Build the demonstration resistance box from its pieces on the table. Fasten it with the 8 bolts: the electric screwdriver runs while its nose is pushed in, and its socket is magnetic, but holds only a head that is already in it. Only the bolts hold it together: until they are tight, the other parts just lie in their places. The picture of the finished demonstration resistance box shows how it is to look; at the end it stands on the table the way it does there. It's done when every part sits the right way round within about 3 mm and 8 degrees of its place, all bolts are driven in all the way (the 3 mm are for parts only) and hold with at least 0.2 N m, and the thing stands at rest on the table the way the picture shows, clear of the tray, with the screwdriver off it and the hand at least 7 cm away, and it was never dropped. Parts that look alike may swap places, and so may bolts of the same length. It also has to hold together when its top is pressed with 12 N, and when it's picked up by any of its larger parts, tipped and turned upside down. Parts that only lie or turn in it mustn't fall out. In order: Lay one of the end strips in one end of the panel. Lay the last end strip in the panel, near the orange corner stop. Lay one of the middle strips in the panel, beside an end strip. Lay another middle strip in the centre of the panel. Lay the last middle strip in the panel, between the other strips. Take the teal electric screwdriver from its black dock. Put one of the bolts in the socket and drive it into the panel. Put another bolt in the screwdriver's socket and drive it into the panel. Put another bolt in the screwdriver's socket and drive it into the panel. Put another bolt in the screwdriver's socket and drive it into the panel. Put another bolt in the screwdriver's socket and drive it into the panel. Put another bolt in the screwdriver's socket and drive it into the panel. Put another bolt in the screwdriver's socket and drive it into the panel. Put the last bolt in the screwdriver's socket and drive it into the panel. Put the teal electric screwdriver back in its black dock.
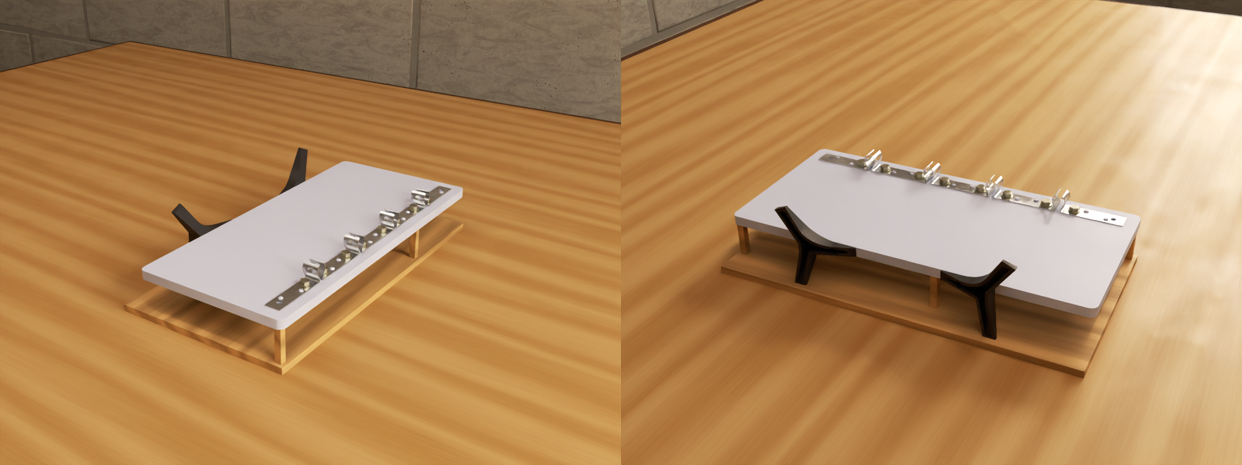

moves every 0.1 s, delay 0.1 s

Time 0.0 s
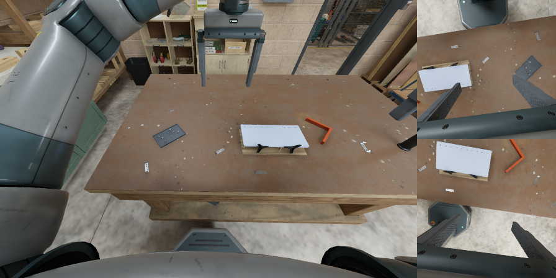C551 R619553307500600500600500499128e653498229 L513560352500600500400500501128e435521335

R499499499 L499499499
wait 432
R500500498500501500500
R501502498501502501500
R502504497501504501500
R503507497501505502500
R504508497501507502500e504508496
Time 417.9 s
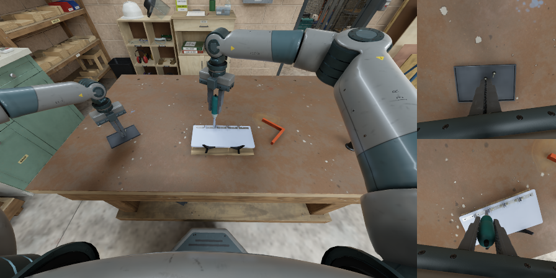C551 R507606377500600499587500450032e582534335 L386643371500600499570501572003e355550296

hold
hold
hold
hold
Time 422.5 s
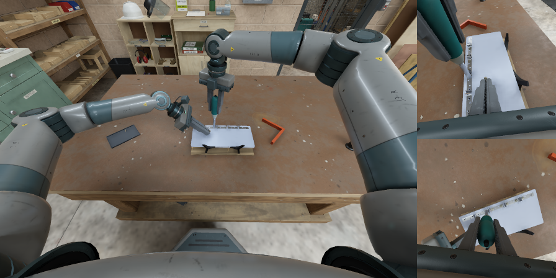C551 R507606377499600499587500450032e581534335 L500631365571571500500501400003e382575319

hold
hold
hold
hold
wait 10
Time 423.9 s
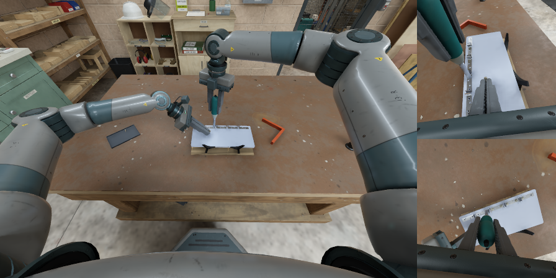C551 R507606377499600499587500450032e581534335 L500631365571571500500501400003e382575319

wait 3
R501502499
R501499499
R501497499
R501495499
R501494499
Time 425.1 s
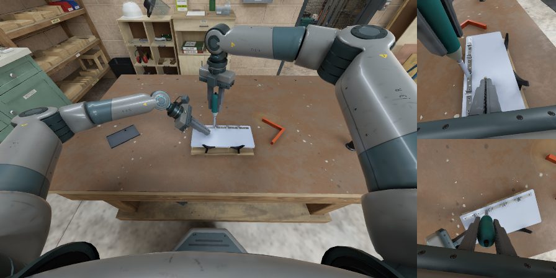C551 R507602376500600499587500450032e581532335 L500631365571571500500501400003e382575319

R508476490501500510500
R517480482501500521500
R525489473501500530500
R526502471500500533500
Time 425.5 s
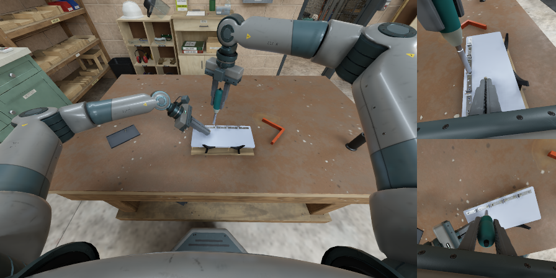C551 R511596371480598501585518450032e600534330 L500631365571570500500501400003e382575319

R521510473500500529500e576543467
R509514482499500520500
R500514490
R495511496500500504500
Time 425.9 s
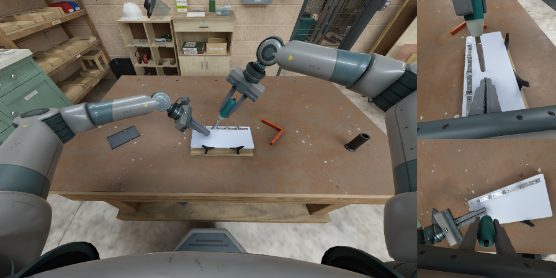C551 R516602365454589500577540450032e619548321 L499633365571571500500501400003e381576319

hold
L499502498
hold
hold
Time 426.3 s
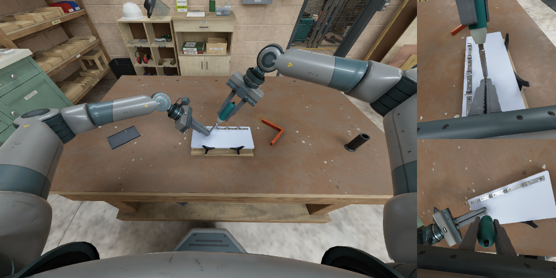C551 R515604364453588501576541450032e620549321 L499633365571571500500501400003e381576318

hold
hold
hold
hold
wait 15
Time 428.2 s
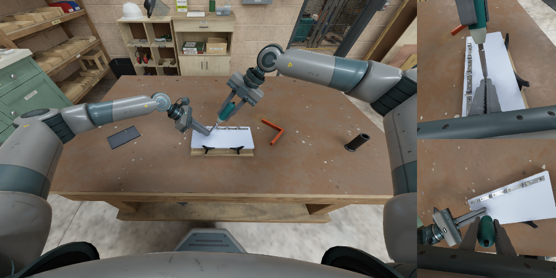C551 R515604364453588501576541450032e620549321 L500633365571571500500501400003e381576318

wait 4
R500499499
R499501500
R497504500
R494507500
R494506500
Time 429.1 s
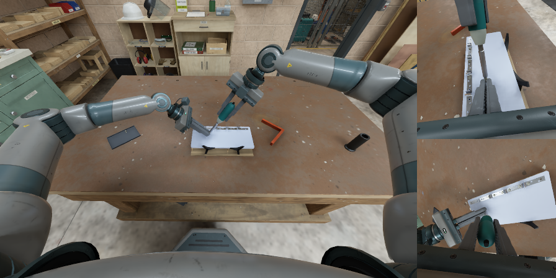C551 R514605365453588501576541450032e619550321 L499633365571571500500501400003e381576318

hold
R498502499
R500501499
hold
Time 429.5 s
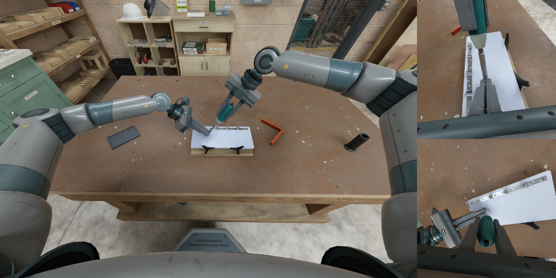C551 R514606365453588500577541450032e619550322 L499633365571571500500501400002e381576318

hold
hold
hold
hold
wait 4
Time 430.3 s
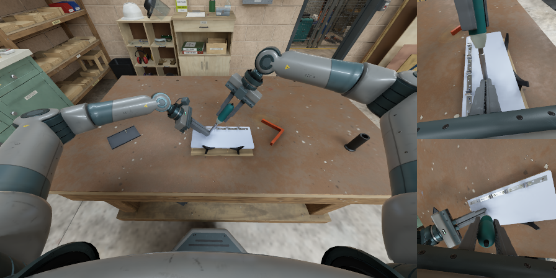C551 R514605365453588501576541450032e619550321 L499633365571571500500501400002e381576318

hold
hold
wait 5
R500500499 L500503499500500500515
R500499499 L500503499500500500508
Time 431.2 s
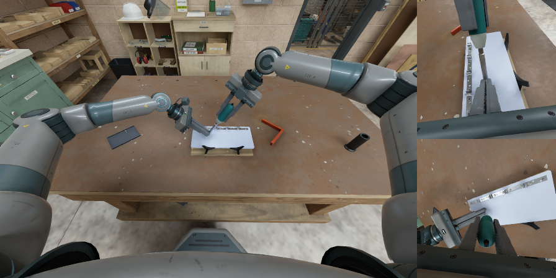C551 R514606365453588501576541450032e619550321 L499633366571571501500501400017e381576318

R500498499
L500503499500500501500
hold
hold
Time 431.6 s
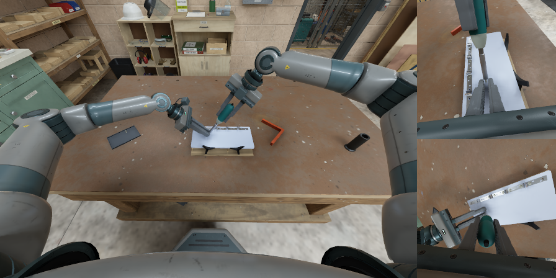C551 R514605365453588501576541450032e619550321 L499633365571571500500500400010e382576318

R501497500 L500502499
R502494500 L498498499
R503489501500500499500 L494493500
R502481503500500496500 L485483500499499501500
R498476505500500492500 L475475500497496502500
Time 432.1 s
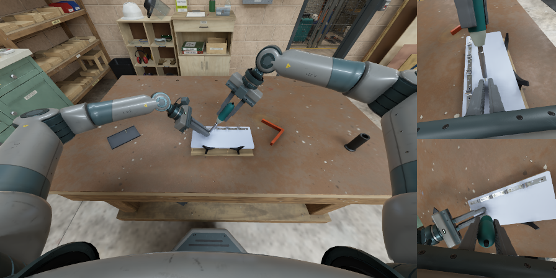C551 R515603365454589501577540450032e618548321 L497631365570571500500500400010e380574317

R489479510499500487500 L459478502491489506500
R480485513499500482500 L446487503485483509500
R473490516499500480500 L438497504480477512500
R471492516500500479500 L436503504479474513500e480477487
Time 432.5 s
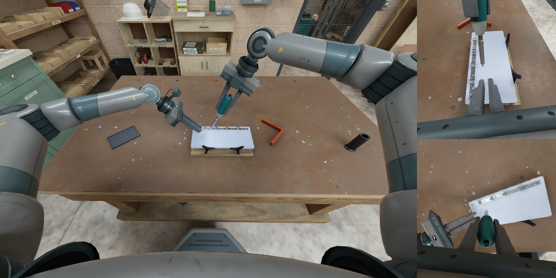C551 R511597369469595499582527450032e603538329 L484626366565576501514489402010e372567313

R470493516500500479500 L436505504479472514500
R473497515500500480500 L436507505480471514500
R479507513500500485500 L435508506481470515500
R487518509501500490500 L435509506482469515500
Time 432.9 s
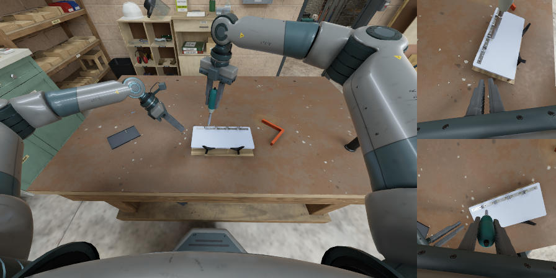C551 R501596375493600498586505450032e578531335 L462628368553585500548470418010e366560308

R495521505501500495500 L436509505484468515500e489484490
R499516501 L437509503485467515500
R500508499 L435506504487467515500
L434505505488466515500
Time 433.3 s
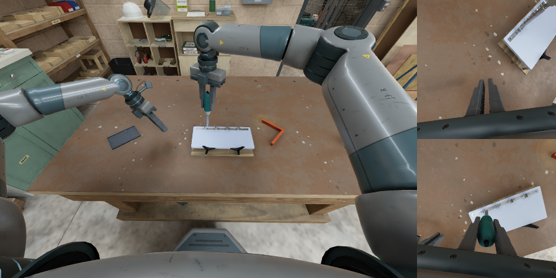C551 R498604377500600499586500450032e574534336 L439632369537593500580468450010e361556303

L433505506490466515500
L435506505491466515500e494490494
L437506506493466514500
L439504507494466514500
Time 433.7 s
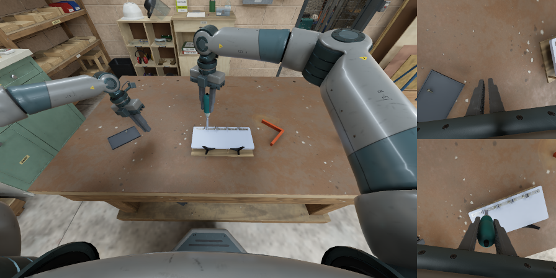C551 R498604376500600499587500450032e574534336 L414635372519598500598481496010e358552300

L442505507496467514500
L447506506497469513500
L454510505498474511500
L463512504499479509500
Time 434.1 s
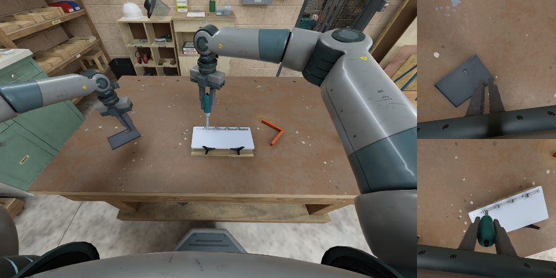C551 R498604377500600499587500450032e574534336 L396637374506600500595494530010e357551298

L476515501500487506500
L489513499
L497509498
hold
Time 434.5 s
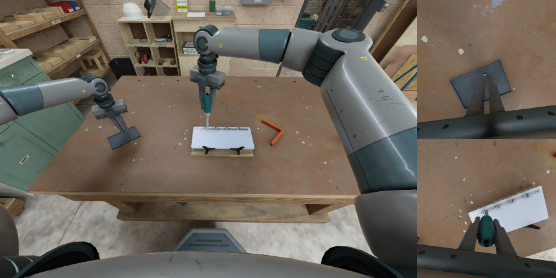C551 R498604376500600499587500450032e574534336 L388642374500600499590500544010e357553298

hold
hold
hold
hold
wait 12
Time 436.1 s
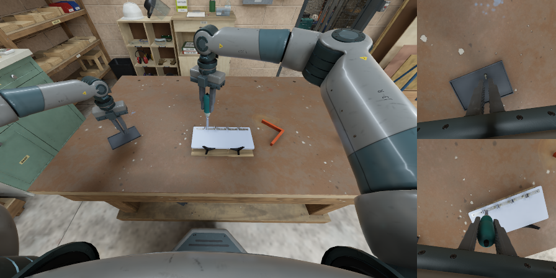C551 R498604376500600499587500450032e574534336 L388643374500600500590500544010e357553298

hold
hold
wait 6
R501499499
R502500499 L500500499
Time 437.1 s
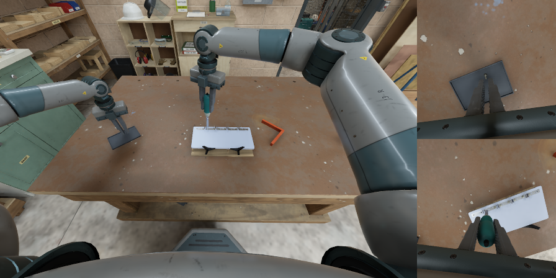C551 R498604377500600499587500450032e574534336 L388643374500600500590500544010e357553298

R502502498 L500502499
R502503498 L500505499e504500505
R502503498 L501506500
L501506500
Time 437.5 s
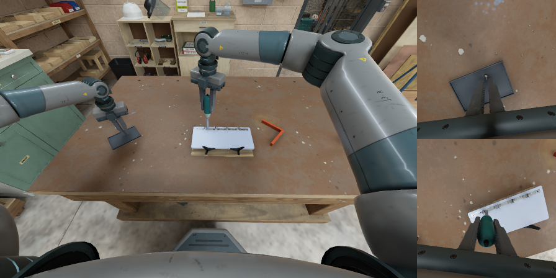C551 R499607376500600499587500450032e574536336 L388645374500600500590500544010e357554299

R501501499 L501505499
R501499499
hold
hold
hold
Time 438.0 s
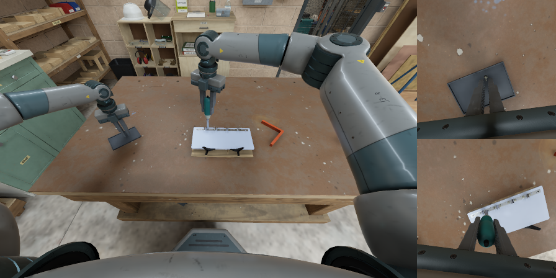C551 R499607376500600499587500450032e574536336 L388647375500600500590500544010e358555299

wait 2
L501499499500500500497
R501499499
R501501499
R500503499 L500499499
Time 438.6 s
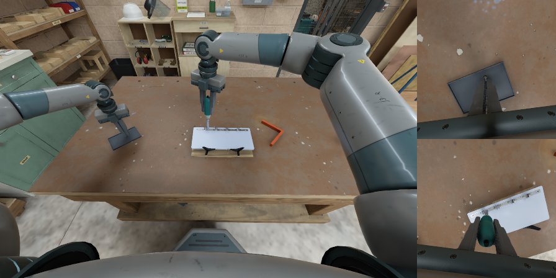C551 R499607376500600499587500450032e574536336 L388647375500600500590500544004e358555299

R500505499 L499499500
R500504499 L499500501
R501504499 L499500502
R501505499 L500500502
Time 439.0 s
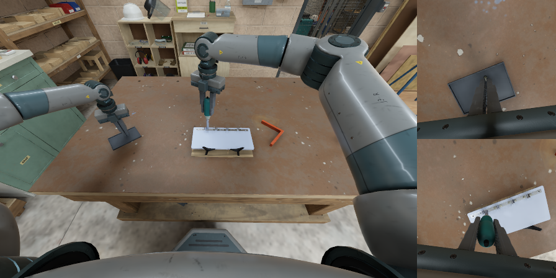C551 R498609377500600499587500450032e574537337 L387647375500600500590500544004e358555300

hold
hold
hold
L500500500500500500495
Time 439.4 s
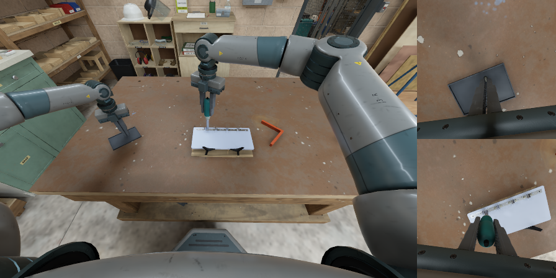C551 R498609377500600499587500450032e574538337 L387647376500600500590500544004e358555300

hold
hold
L501500499
R501502499
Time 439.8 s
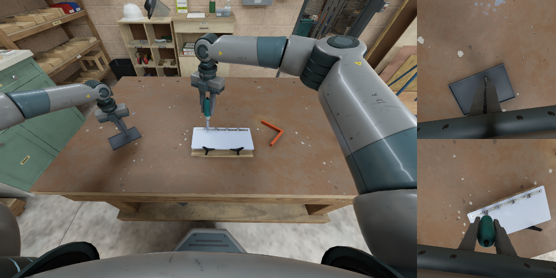C551 R498609377500600499587500450032e574538337 L387647376500600500590500544003e358555300

hold
hold
hold
hold
